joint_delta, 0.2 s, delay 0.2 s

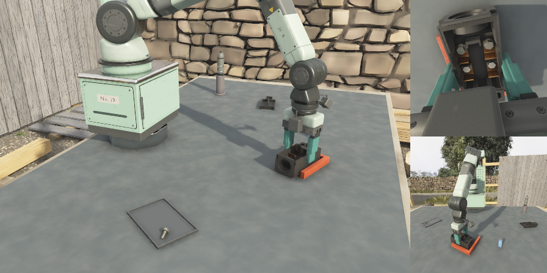R joints -15 63 -20 89 33 34 91, 532 -13 43, 0 0 -100, -92 39 0, 60. Camera 638 -919 476, -36 84 -40, 92 39 -1

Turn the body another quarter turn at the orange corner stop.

R495515496473501513516490
